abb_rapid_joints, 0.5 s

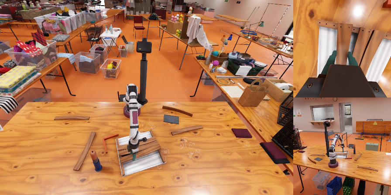R joints -49 52 79 -20 56 63, 334 359 48, 7 -3 -100, -42 -91 0, 37. Camera 667 728 979, -61 -50 -62, -66 75 5
MoveAbsJ [-49.1,51.8,79.4,-20.3,55.5,62.9], vmax, fine, tool0;
g_MoveTo 37.0;

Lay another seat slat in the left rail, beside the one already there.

MoveAbsJ [-48.7,52.9,78.2,-19.5,56.2,61.7], vmax, fine, tool0;
g_MoveTo 27.1;
